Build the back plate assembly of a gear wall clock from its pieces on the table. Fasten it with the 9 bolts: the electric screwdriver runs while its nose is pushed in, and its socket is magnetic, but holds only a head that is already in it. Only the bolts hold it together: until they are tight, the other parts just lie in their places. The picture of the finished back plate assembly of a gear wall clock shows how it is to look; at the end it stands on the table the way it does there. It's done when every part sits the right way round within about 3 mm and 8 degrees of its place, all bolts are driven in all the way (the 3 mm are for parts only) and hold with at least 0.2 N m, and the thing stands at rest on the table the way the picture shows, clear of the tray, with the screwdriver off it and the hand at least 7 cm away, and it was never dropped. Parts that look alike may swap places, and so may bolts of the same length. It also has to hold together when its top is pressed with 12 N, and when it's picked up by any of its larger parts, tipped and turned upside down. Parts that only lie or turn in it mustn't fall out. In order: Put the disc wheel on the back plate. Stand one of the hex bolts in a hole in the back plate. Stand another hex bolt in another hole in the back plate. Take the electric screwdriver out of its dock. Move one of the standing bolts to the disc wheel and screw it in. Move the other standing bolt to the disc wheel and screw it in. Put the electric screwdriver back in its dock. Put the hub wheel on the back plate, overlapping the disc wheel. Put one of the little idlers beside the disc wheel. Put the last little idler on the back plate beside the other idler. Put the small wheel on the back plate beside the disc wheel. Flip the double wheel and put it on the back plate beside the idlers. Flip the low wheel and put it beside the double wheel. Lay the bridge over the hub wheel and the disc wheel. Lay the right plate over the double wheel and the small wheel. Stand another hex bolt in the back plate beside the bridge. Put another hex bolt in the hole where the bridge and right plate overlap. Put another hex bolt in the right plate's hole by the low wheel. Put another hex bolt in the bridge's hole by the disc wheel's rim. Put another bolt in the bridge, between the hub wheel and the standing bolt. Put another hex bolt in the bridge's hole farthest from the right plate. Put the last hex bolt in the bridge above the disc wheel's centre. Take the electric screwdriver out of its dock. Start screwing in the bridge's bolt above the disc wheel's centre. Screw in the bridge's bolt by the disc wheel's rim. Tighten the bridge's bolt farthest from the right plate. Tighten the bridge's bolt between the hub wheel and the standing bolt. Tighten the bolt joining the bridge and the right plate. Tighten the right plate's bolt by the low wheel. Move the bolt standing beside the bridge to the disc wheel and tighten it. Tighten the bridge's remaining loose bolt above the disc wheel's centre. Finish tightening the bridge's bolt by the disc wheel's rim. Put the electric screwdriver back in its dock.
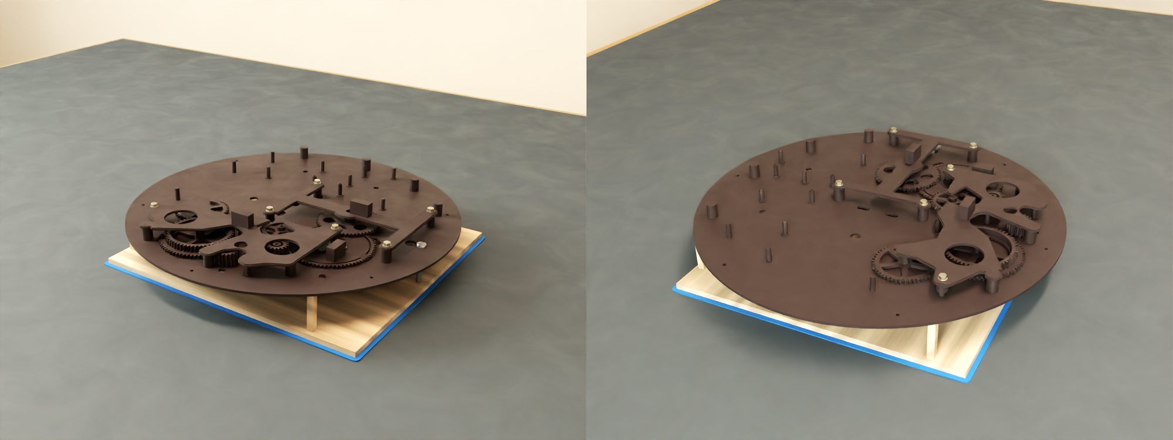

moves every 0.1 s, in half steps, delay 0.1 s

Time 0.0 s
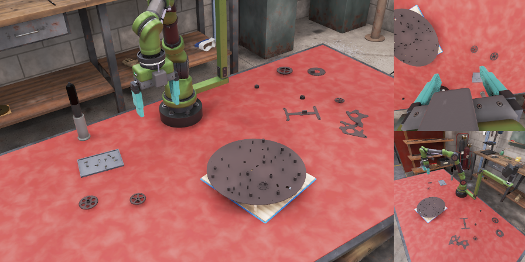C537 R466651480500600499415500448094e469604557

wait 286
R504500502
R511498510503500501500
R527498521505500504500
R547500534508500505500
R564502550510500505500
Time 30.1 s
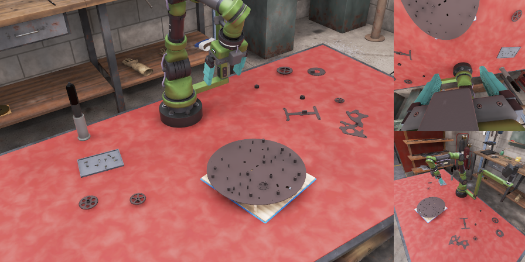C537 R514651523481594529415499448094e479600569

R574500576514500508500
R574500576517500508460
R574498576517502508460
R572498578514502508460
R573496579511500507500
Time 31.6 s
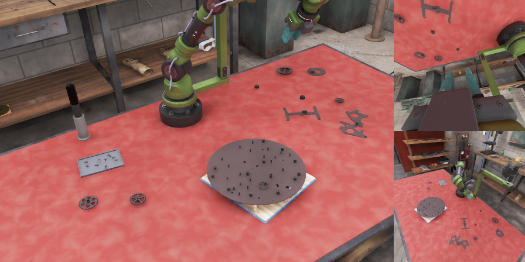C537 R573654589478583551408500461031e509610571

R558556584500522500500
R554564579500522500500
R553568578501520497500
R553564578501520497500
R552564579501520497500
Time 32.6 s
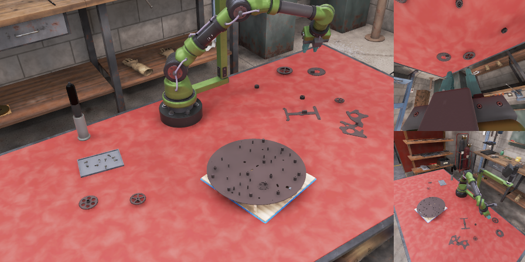C537 R602690636499583556400500498031e528624585

R544570581499520498500e541552512
R545570580499520498500e542560518
R545572580501520497500e541568524
R545574576501520497500e540574529
R538572568501518497500e532574529
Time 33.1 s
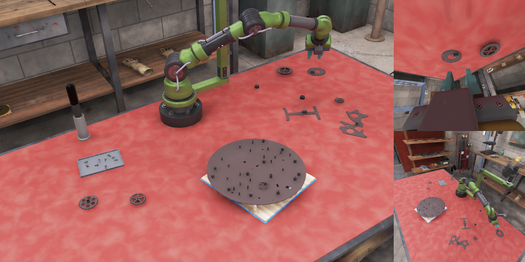C537 R612708657507583555401499514031e540642592

R527564554501514497500e524562523
R515552535499510498500
R507534515e508526502
R504518502501502497500
hold
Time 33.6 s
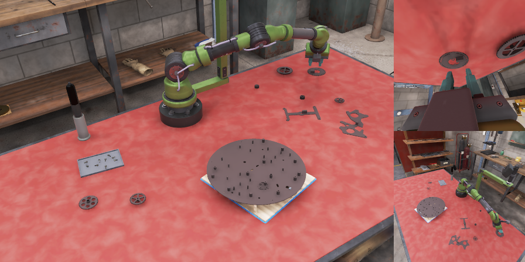C537 R616720665512583555402500522031e544653595

R499502498
hold
R502500499
hold
hold
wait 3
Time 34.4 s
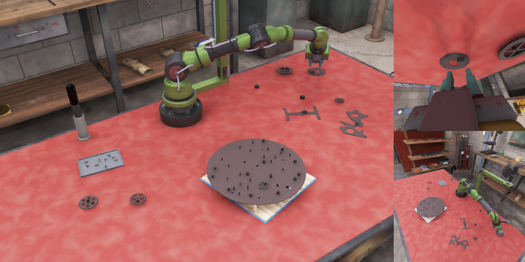C537 R616720665513583555402501522031e544653595

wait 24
R496506498500496500500
R492514495500492500500
R490526495500490500500e508520486
R492530495500492500500
R495526496
R498516497
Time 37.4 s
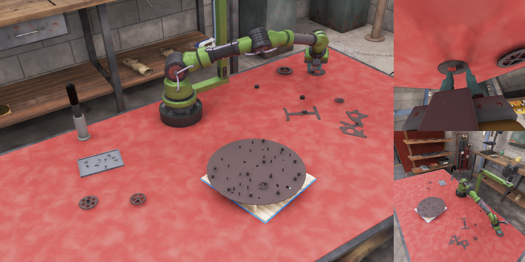C537 R614726664509583556401501515031e545657592

hold
hold
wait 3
R500500500500498500469
hold
hold
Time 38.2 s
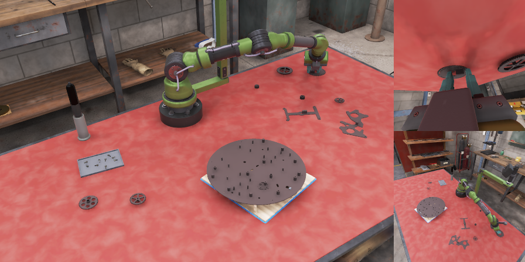C537 R614727663509583556401501515031e545658592

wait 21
R500500500
hold
hold
hold
hold
hold
hold
hold
hold
hold
hold
hold
hold
hold
R500494500
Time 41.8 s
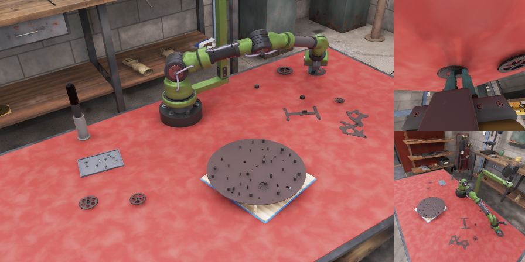C537 R614727664509583556401501515017e545658592

R499484498498502501500
R493466488496502500500
R480450475491502501500
R468440452485504502500
R456436433482506504500e462412462
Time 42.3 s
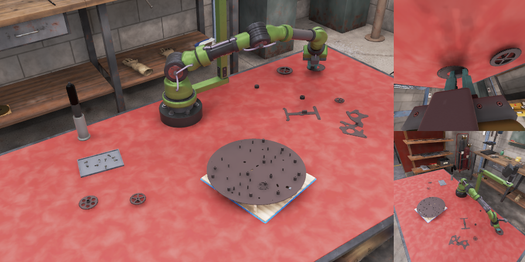C537 R610717658510586550401501517017e541645589

R448432424477506505500
R444432422475506506500
R443436420474508507500
R439442418474508507500e438428484
R435452415472508508500
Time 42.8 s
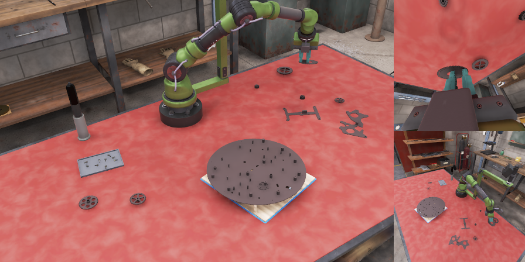C537 R594699637508595529403501524017e526622581

R431466413472508508500
R428478411475508509500
R428488411479508508500
R428498415489510505500
R427504421501510502500
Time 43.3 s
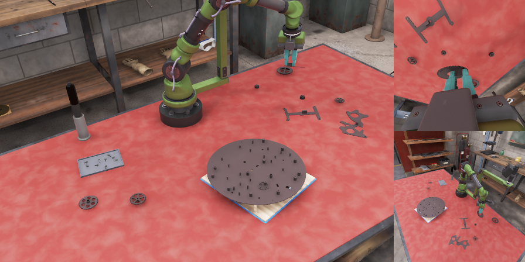C537 R575694613504599510405501532017e506607579

R426510424512508497500
R427516425520508494500
R431530428524508492500
R435544430525508491500
R442556430525508491500
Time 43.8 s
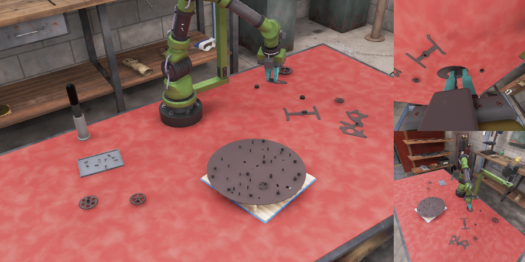C537 R555701593512596527408500539017e485600577

R447560427522506491500e493506450
R452562424522506491500
R459562424522508491500
R471560431518506491500
R480558442515504493500
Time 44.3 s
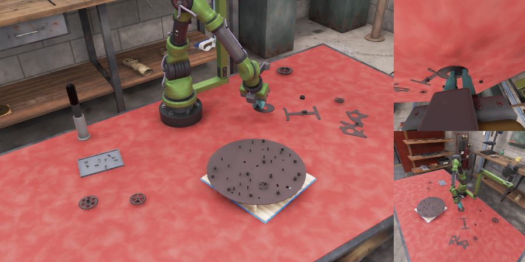C537 R543718573523586545411499545017e485606556

R491546459510504496500
R495530477505502497500
R498514489
R501504497
hold
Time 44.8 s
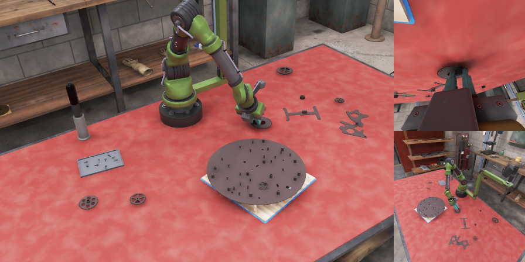C537 R542725567526583549412499547017e485612545

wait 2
R502500499
R502502499
R502506499
R502510499
R503510498
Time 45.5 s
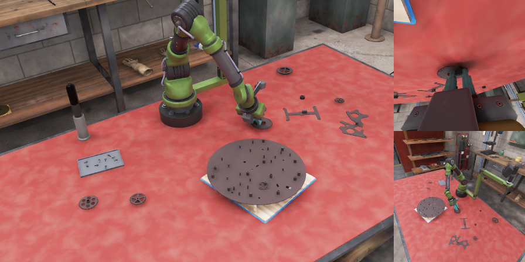C537 R542726566525583549412499547017e486613544

R502508499
hold
R500502500
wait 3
R500502500500500500514
hold
hold
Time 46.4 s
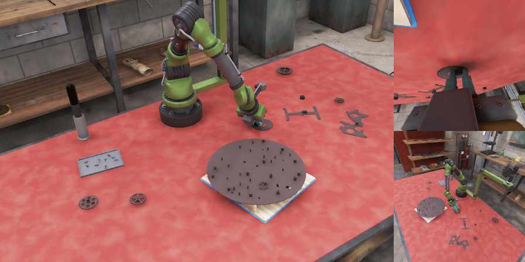C537 R542727566526583549412500547017e486613543

hold
R500502500
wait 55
R500498500
R500490500
R502478499495502503500
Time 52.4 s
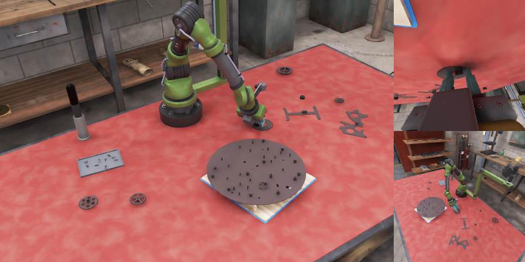C537 R543726566526583549412499547031e486613544

R500464496484502508500
R497462495472500515500
R496474493458500524500
R496486490449500527500
R496494490449500525500
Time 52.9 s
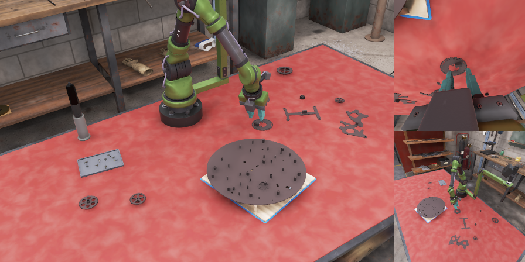C537 R542719564508598516412500547031e488603567

R497500492460502518500
R499506494474502511500
R500510496487500506500
R499514498
R499514498
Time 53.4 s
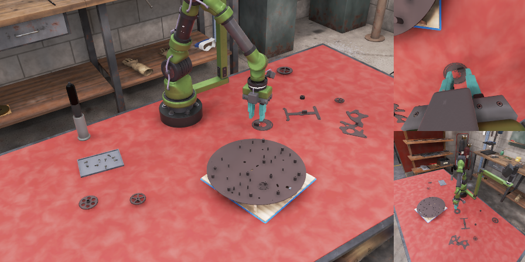C537 R542721563501600500412501548031e493603572

R498508501
hold
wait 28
R500502500
R500508500
R499514498
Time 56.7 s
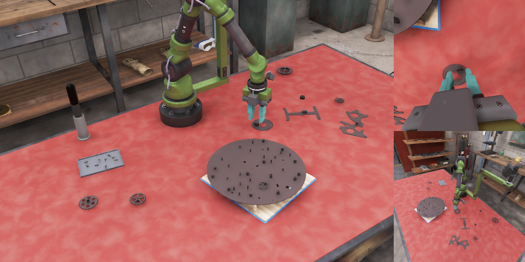C537 R541722563501600500412501548031e494603572

R499522498
R500528500
R500524500
R498516501
hold
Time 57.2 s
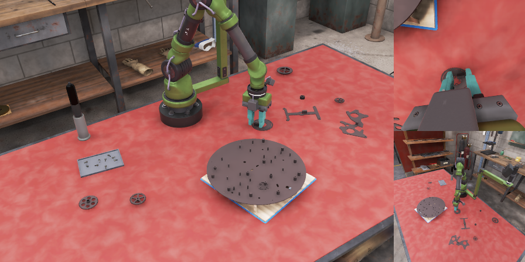C537 R541728563501600500412501548031e498605569

R500502500
hold
hold
hold
R500500500500500500469
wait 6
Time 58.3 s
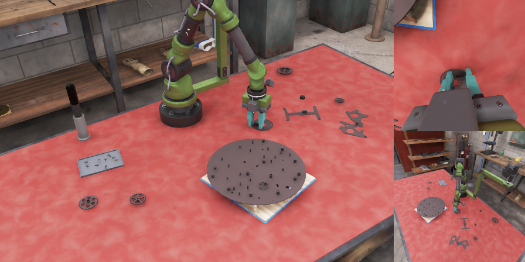C537 R541728563501600500412501548021e499606569

hold
R502500499
hold
hold
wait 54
R500496500
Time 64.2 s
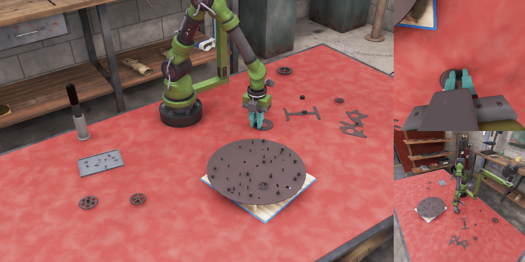C537 R541728563501600500412501548017e499606569

R497490499
R495478496500498500500
R490458488500494500500
R483444473500488500500
R471438450500480500500
